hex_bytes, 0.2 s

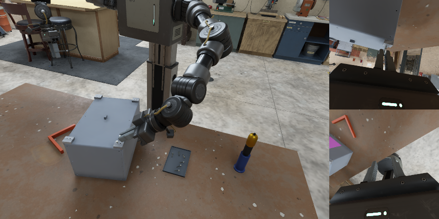R -567 394 1005, 13 97 -20, -73 23 64, 39. L -113 450 460, -80 59 9, -8 5 -100, 6. Base. Camera 678, 3 58 81, 100 -5 0

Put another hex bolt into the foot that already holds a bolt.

800800800800800800A4582681C82B800800800FFC800800800
